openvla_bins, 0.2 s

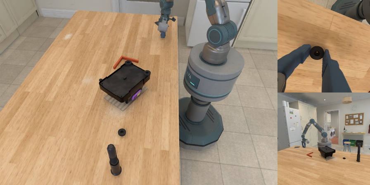R 193 -450 1524, -1 73 68, -13 67 -73, 39. Base. Camera 858, 0 -67 -74

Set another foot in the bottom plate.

124 126 115 128 128 128 101 128 128 128
